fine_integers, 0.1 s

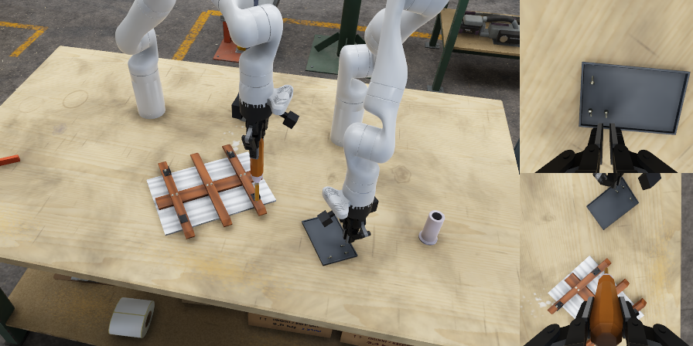R 429 122 253, 1 0 -100, 99 -11 1, 30. L 485 375 49, 0 0 -100, -82 -58 0, 8. Camera 1254 307 1014, -69 -15 -71, -21 98 0
42920,12191,25300,23450,20898,123,3046,48498,37477,4924,-27842,14438,-2,800

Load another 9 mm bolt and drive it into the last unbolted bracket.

42924,12183,25417,23451,20898,126,0,48475,37498,4935,-27842,14439,-1,900
